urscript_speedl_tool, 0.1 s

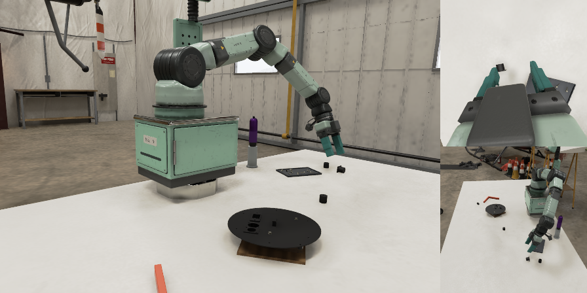R 447 244 1201, 27 90 -35, -75 -3 -66, 68. Camera 1091, 0 19 98, 100 -2 0

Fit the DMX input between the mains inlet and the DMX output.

speedl(in_tool([-0.042, -0.113, 0.027, 0.18, 0.16, -0.12]), a=5)
rq_move(69)
